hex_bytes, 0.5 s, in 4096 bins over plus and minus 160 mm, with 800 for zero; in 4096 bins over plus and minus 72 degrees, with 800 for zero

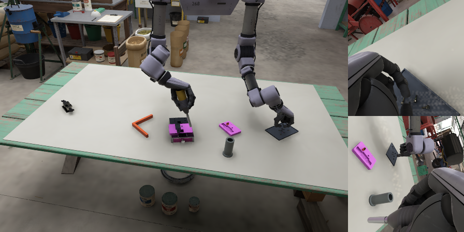R 55 590 904, 25 85 -46, 94 -10 32, 19, tips 15 29 125, 22 64 126, 5 62 125, -12 55 122, -30 57 109. L 563 786 1022, 0 100 0, -98 0 -21, 1, tips 16 -35 108, 22 -58 110, 5 -43 74, -11 -40 66, -27 -38 59. Base. Camera 827, 1 58 82, 100 -1 0

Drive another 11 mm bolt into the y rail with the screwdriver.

800800800800800800F498008008008008008008008008008008008008008008008627FA97A800800800FBF800800800800800800800800800800800800800800800800800800
